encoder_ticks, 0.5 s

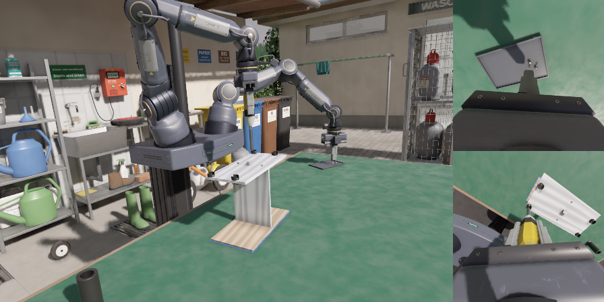R joints 10 25 45 107 -36 71 11, 390 -96 343, 0 0 -100, 65 -76 0, 33. L joints 52 58 20 72 134 -47 122, 464 520 38, 0 0 -100, 73 68 0, 0. Torso joints 593. Base. Camera 929 -908 436, -61 76 -23, 79 61 -7
2160,2332,2566,3263,1640,2861,2172,33,2634,2708,2280,2867,3573,1514,3433,0,593,0,0,2048

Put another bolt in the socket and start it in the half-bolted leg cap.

2151,2335,2566,3260,1640,2864,2180,0,2635,2708,2280,2867,3573,1515,3433,0,593,0,0,2048
